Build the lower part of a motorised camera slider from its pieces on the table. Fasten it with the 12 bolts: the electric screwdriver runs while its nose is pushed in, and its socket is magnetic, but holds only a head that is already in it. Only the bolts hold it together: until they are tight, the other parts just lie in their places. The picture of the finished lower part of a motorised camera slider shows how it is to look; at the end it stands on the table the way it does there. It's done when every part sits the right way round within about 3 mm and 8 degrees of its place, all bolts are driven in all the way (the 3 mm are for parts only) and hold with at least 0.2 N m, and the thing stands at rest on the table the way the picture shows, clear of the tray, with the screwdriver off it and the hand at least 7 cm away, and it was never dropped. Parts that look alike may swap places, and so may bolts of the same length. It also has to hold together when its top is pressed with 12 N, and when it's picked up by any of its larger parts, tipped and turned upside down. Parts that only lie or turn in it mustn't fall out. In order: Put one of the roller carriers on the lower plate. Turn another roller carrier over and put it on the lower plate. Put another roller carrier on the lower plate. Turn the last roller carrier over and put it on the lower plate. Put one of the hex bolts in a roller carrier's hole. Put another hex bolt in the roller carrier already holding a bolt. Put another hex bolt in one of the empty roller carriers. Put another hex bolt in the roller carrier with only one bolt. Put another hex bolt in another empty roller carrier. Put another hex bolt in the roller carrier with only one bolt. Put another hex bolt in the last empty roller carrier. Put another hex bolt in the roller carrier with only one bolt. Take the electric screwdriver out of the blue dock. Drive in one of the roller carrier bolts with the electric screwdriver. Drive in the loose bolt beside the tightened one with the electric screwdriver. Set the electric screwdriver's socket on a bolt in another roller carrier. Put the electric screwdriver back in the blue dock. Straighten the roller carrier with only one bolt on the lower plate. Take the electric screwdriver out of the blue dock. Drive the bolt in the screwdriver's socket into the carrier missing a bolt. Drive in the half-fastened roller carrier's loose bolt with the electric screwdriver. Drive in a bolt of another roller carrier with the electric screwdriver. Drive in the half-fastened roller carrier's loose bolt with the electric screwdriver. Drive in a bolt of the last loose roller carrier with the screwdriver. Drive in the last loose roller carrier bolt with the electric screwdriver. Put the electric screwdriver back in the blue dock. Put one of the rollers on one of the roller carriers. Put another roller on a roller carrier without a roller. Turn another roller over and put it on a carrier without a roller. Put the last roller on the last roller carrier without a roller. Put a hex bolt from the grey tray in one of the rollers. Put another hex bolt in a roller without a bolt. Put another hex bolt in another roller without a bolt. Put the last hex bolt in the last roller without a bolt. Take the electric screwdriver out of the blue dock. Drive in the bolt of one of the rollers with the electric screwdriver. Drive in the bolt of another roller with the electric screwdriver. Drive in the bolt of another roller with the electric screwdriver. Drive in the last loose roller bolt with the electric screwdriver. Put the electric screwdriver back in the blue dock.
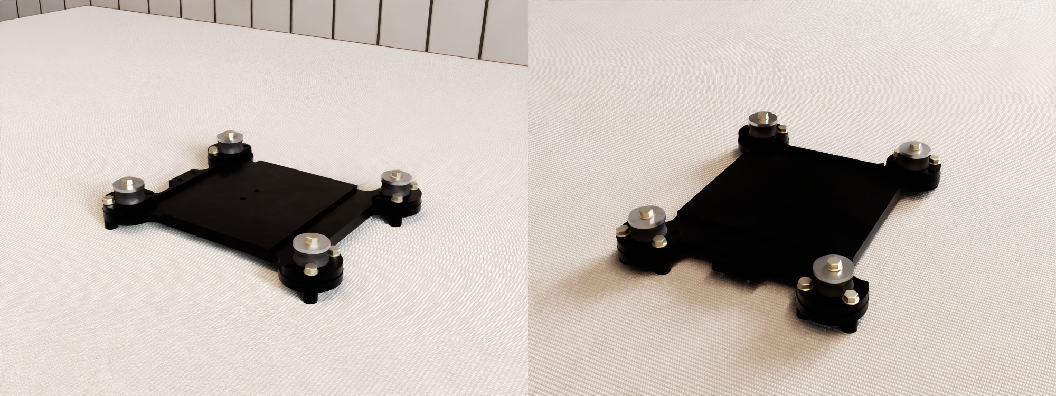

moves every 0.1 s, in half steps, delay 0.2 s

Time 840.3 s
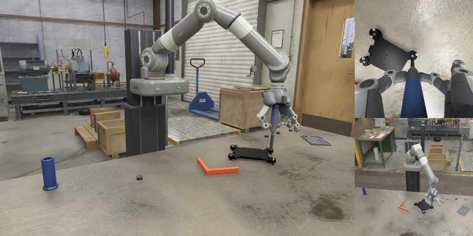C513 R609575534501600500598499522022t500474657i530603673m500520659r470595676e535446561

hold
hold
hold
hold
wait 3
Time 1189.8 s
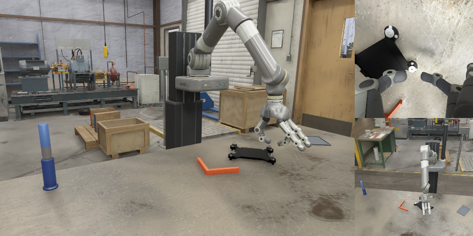C513 R601584510505600495568493427030t500472658i530625657m500526660r470625657e556445571

R481450537504500505500
R473478552508500506500
R475498545508500506500
R485506529
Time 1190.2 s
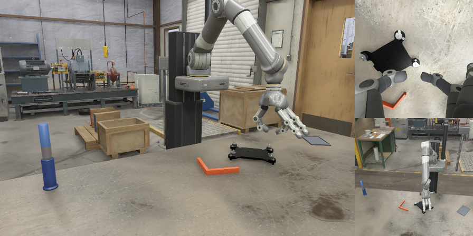C513 R599574515503600496569495427030t500472658i530625657m500526660r470625657e555437576

R493506514
hold
hold
R500500500501500502500
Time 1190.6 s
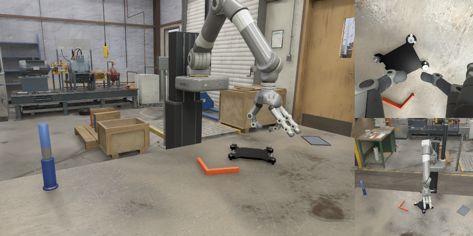C513 R595574522501600499569499427030t500472658i530625657m500526660r470625657e554434578

hold
hold
R500500500
R501500502 B500500503
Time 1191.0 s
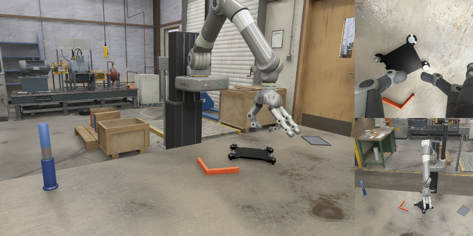C513 R595574522500600500569500427030t500472658i530625657m500526660r470625657e554435578

R507500505 B499500508
R518500509500498500500 B498500515
R524500513500494500500 B497500522
R527500516500494500500 B496500529
R527500516500494500500 B495500535
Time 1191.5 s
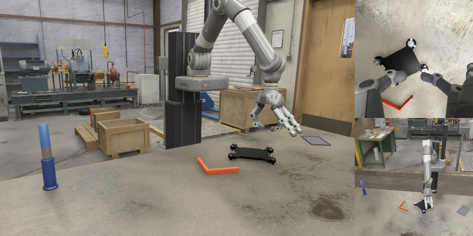C513 R601574526500600500572500430030t500472658i530625657m500526660r470625657e559435581

R525498518500494500500 B495500541
R524498519500494500500 B494500546
R523500518500494500500 B493500552
R520500517500496500500 B492500557
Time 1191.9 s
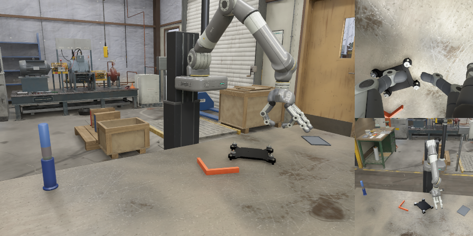C513 R621574542500600501582500443030t500472658i530625657m500526660r470625657e570435589

R518500519500496500500 B492500562
R517500520500496500500 B491499567
R515498518500496500500 B491499571
R511498517499496498500 B490499573
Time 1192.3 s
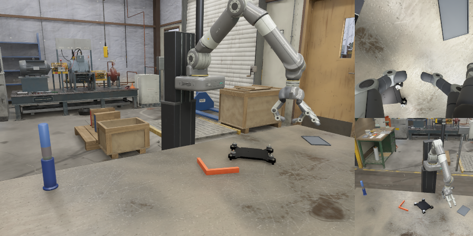C513 R642575568500600501593501462030t500472658i530625657m500526660r470625657e583435603

R508500512499496498500 B490499575
R505500512 B490499578
R505500512500498500500 B489499580
R505500512 B489499581
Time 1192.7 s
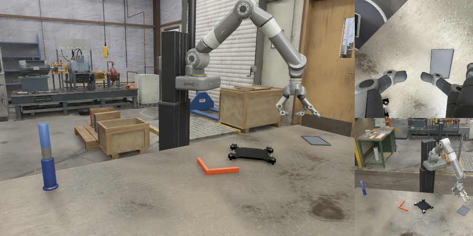C513 R659574605500600500599500487030t500472658i530625657m500526660r470625657e592435623

R502498509500498500500 B489499582
R501500504 B489499583
R500500503 B489499582
B489499581
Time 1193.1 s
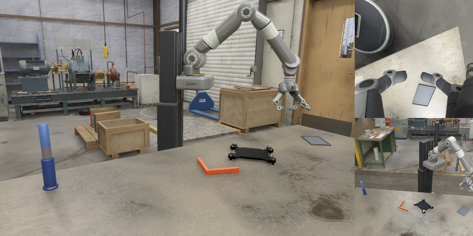C513 R666574647500600500599500514030t500472658i530625657m500526660r470625657e597435646

R499498496 B489499579
R499500493 B490499577
R501500489500502500500 B491499575
R502500487 B491499572
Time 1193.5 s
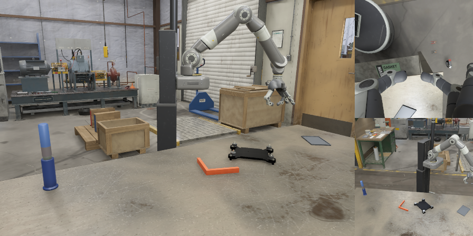C513 R662574686500600500592500538030t500472658i530625657m500526660r470625657e595435668

R502500487500502500500 B491499567
R504500483500504500500 B491499564
R506500482500504500500 B492499560
R507500481500504500500 B493499554
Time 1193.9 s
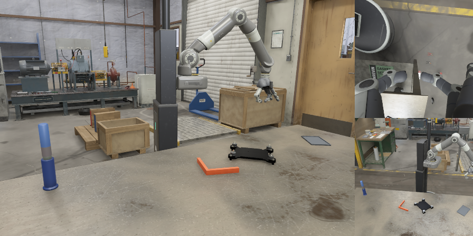C513 R651574716499600500583501556030t500472658i530625657m500526660r470625657e590435685

R508500478502504499500 B494499549
R509500477502504499500 B494499544
R511498475500504500500 B495499538
R512500474500506500500 B496500531
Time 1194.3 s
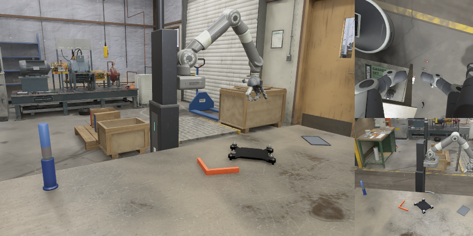C513 R641574734500600500574500567030t500472658i530625657m500526660r470625657e584435695

R515500474500506500500 B497500525
R514500473501506502500 B498500519
R512500474 B498500513
R515500471500504500500
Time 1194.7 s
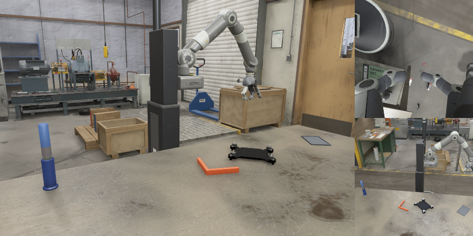C513 R636574740500600500571500570030t500472658i530625657m500526660r470625657e581435698

R514500473500506500500 B496500501
R513500478500506500500 B486500500
R506500485 B474500499
R499496490500502500500 B464500497
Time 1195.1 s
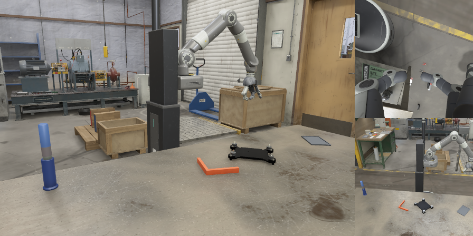C513 R636575736499600500573500569030t500472658i530625657m500526660r470625657e579435694

R501498492 B455500497
R503500495 B447500498
B441500498
R497496500 B437500498
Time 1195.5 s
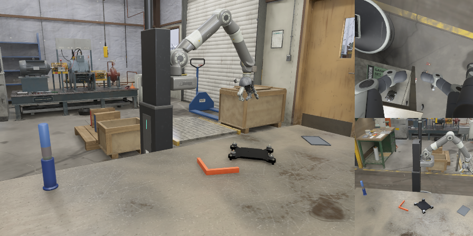C513 R625575727499600500573501568030t500472658i530625657m500526660r470625657e568435687

R498500501 B436500499
R500500503 B438500499
R500500503 B441500500
R498500504 B445500500
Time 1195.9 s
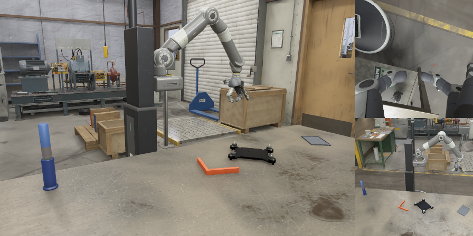C513 R598574710499600500574500568030t500472658i530625657m500526660r470625657e539435669

B453500500
B462500500
B472500500
B484500500
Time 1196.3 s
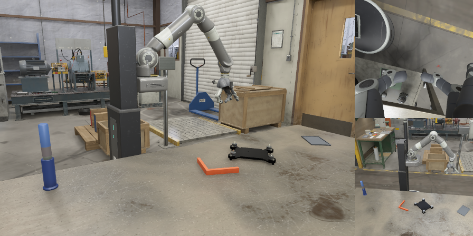C513 R580574700500600500574500568030t500472658i530625657m500526660r470625657e524435660

R503502500
hold
R500502503
R497498503
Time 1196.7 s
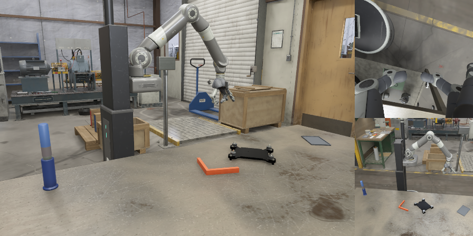C513 R574574695500600500574500567030t500472658i530625657m500526660r470625657e517435655

hold
hold
hold
R500500497
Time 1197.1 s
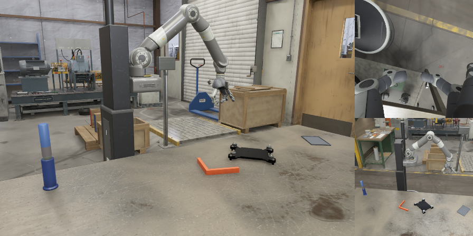C513 R574574696499600500574500568030t500472658i530625657m500526660r470625657e517435656

hold
hold
hold
R500500497 B500500496
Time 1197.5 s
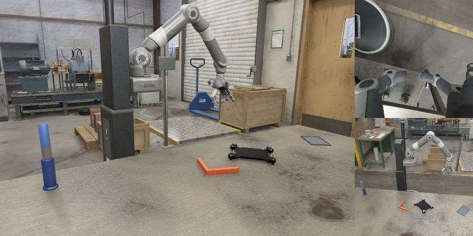C513 R574574696499600500574500568030t500472658i530625657m500526660r470625657e517435656

R505500490500502500500 B501500490
R510500481500504500500 B503500482
R512500474500506500500 B503500476
R514500470500506500500 B504500470
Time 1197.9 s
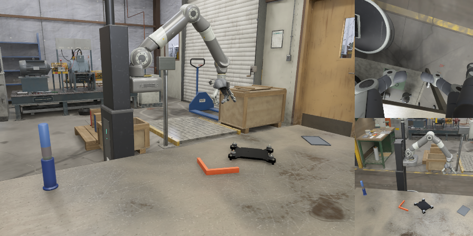C513 R577574690499600500577500564030t500472658i530625657m500526660r470625657e519435653

R510498471500506500500 B505500464
R511500473500506500500 B505500458
R511500473500504500500 B506500452
R507500471500504500500 B507500446
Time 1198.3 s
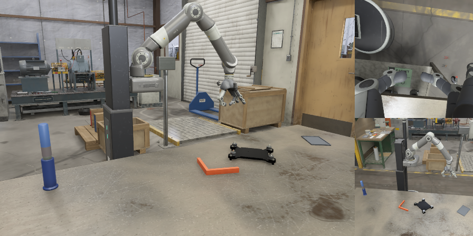C513 R587575668499600500586500552030t500472658i530625657m500526660r470625657e523435642

R505500472500506500500 B508500441
R503500476500506500500 B508499437
R502500477 B508499433
R500500479502504499500 B509499430
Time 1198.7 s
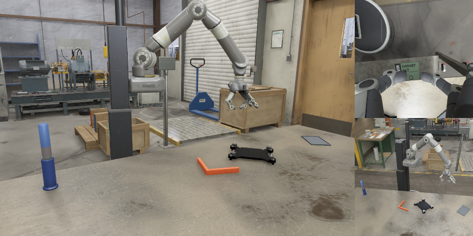C513 R594574640499600500594501535030t500472658i530625657m500526660r470625657e526435629

R499500480 B510499426
R499500483500504500500 B510499424
R497500487 B510499422
R497500490500502500500 B510499420
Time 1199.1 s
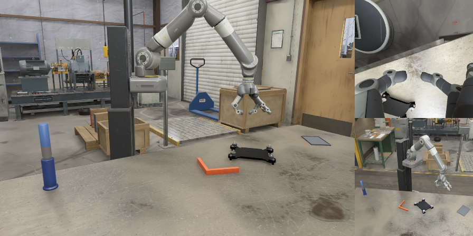C513 R596575602500600501599500510030t500472658i530625657m500526660r470625657e527435609

R497500490 B510499418
R498500491 B510499418
R496498495500502500500 B511499418
B511499419
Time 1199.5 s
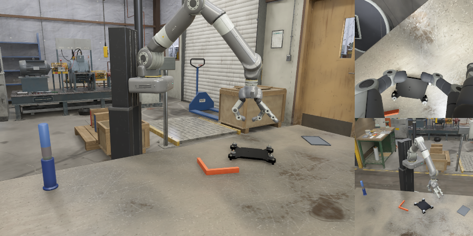C513 R588575562500600501599500483030t500472658i530625657m500526660r470625657e523435587

R501500502500500500500 B510499420
R503500503 B510499421
R503500503500498500500 B510499423
R505500506 B509499426
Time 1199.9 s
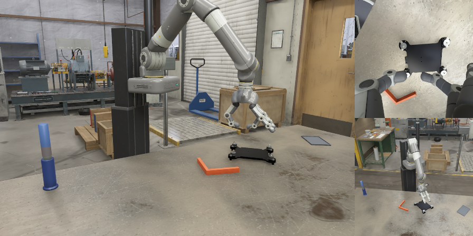C513 R571575527500600501591500459030t500472658i530625657m500526660r470625657e515435568

R508500509500498500500 B509499429
R511498509 B508499433
R513500510500496500500 B508499437
R515500511 B507499442
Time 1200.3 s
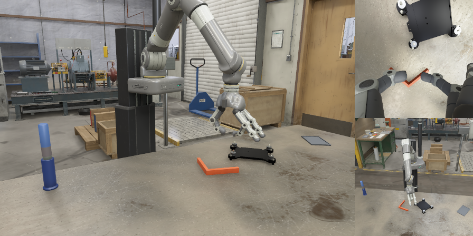C513 R550574502500600501580500440030t500472658i530625657m500526660r470625657e503435553

R515500511500496500500 B507499447
R519500513500496500500 B506499452
R520500512500496500500 B505499458
R523498512500494500500 B504499463
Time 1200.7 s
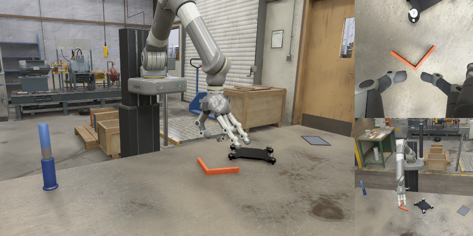C513 R531575486500600501569501428030t500472658i530625657m500526660r470625657e491435542

R524498513498494501500 B504499469
R524500513498496501500 B503499476
R527500514500494500500 B502499483
R530500514500494500500 B501499489
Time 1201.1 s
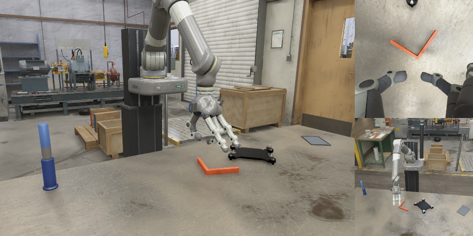C513 R524575480500600501565501424030t500472658i530625657m500526660r470625657e487435539

R529500512500494500500
R527500514500494500500
R519498510
R511498507500498500500
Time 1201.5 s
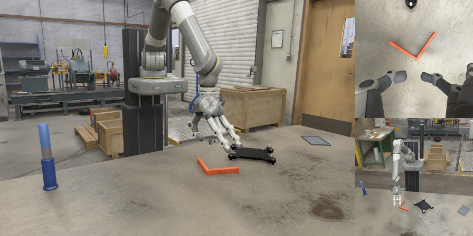C513 R527575481500600501567501426030t500472658i530625657m500526660r470625657e488435539

R505500503
hold
hold
hold
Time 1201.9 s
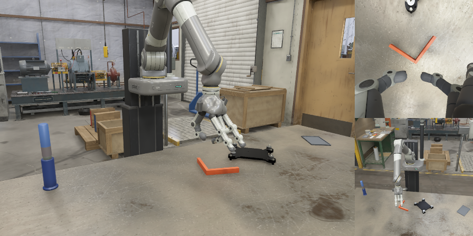C513 R529574483500600501568501427030t500472658i530625657m500526660r470625657e490435539

hold
hold
B500500500
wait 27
Rt500498500m500502500
R490498498500502500500t500493500m500507500
R475494495500504500500
R450486490500506500500
R427480485500510500500
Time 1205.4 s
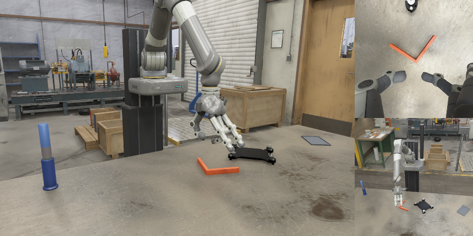C513 R528574482500600501567501426037t500469658i530625657m500529660r470625657e489435539

R415478483500514500500
R408478481500514500500
R404476479500514500500
R403476478500514500500
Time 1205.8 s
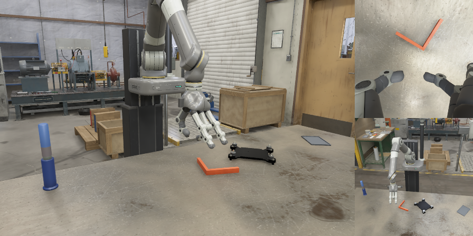C513 R511570479500600500561500421044t500466658i530625657m500532660r470625657e482431541

R405476478500514500500
R407476479501514502500
R405476481501514502500
R404476479500514500500
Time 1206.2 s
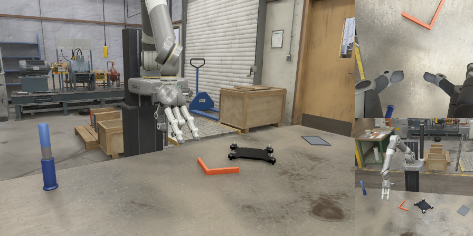C513 R490564474500600500552500414044t500465658i530625657m500532660r470625657e472427543

R404476479500514500500
R407476479500514500500
R407476479500514500500
R402476480501514502500
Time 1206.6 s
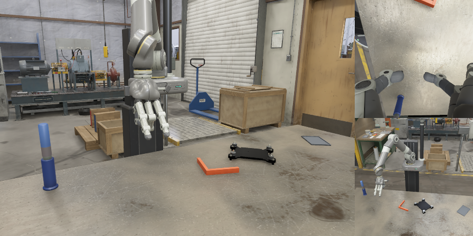C513 R466558469501600500541500409044t500465658i530625657m500532660r470625657e461426545

R404478479501514502500
R407478479500514500500
R407476479500514500500
R405476481500514500500
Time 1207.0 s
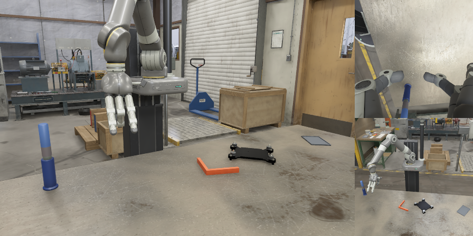C513 R445553465500600501531501405044t500465658i530625657m500533660r470625657e453427545

R406478482498514501500
R405476481498514501500e459516495
R407474479500514500500
R404476479500514500500
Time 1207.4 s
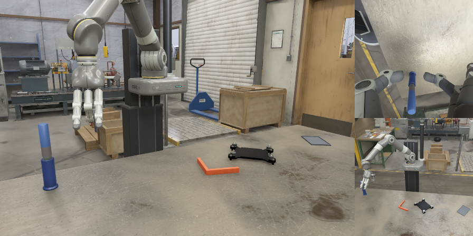C513 R423548461500600500520500402044t500465658i530625657m500533660r470625657e445430544

R405478478498514501500
R408478481498514501500
R412480483500512500500
R419482485500512500500
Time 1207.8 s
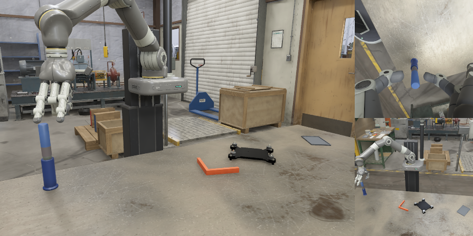C513 R402542456500600500510500400044t500465658i530625657m500533660r470625657e437437541

R443486488498508501500
R468490493498504501500
R485496497
hold
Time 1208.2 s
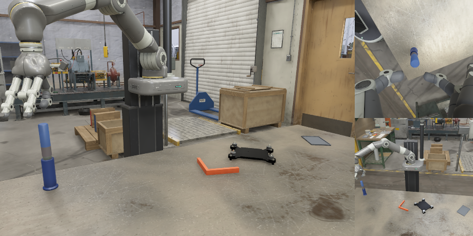C513 R389539454501600500503500400044t500465658i530625657m500533660r470625657e431443539

R500500500
hold
hold
hold
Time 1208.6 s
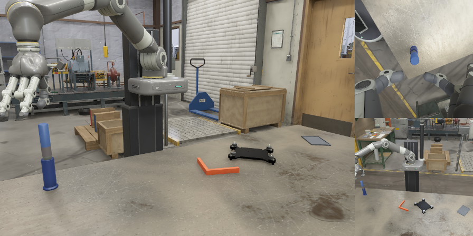C513 R388539453500600500503500400044t500465658i530625657m500533660r470625657e431443539

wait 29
R502502499
R509514498503502500500
R516528497
R517540496
R516548497503500500500
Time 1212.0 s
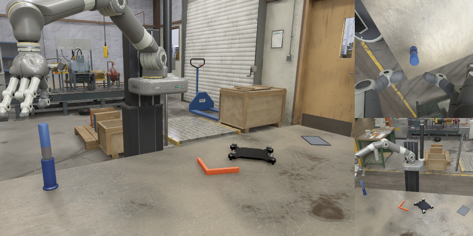C513 R389541453500600501502501400044t500465658i530625657m500533660r470625657e432444537

R512556498
R506560498
R501562502
R498562501
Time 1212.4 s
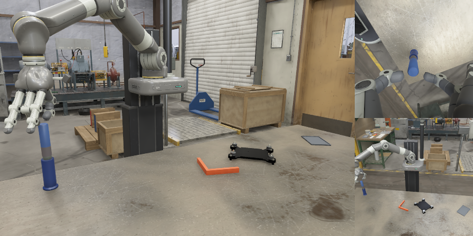C513 R392551453500600503502503400044t500465658i530625657m500533660r470625657e432447535

R501564502
R501560502
R501554502
R500546503
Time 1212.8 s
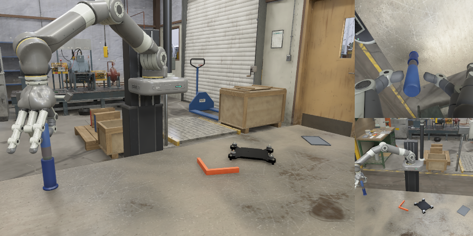C513 R392565453500600503502503400044t500465658i530625657m500533660r470625657e430453532

R500530500
R500514500
R500504500
hold
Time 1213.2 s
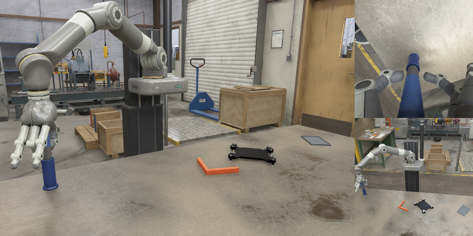C513 R392576453500600503502503400044t500465658i530625657m500533660r470625657e429458529

hold
hold
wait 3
R501502502
R500504503
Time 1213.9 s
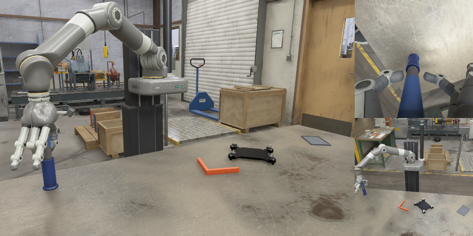C513 R392576453500600502502502400044t500465658i530625657m500533660r470625657e429458529

R500504503
R501504502
R500504500
R500504500
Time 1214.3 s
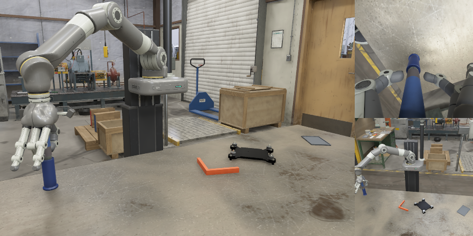C513 R392577453500600502502502400044t500465658i530625657m500533660r470625657e429458529

R500506500
R501506502
R500500500
R500500500
hold
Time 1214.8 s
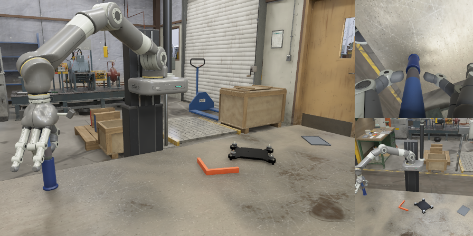C513 R393577453500600502502502400044t500465658i530625657m500533660r470625657e429459529

hold
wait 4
Rt500505500m500497500
Rt500507500m500495500
Rm500495500
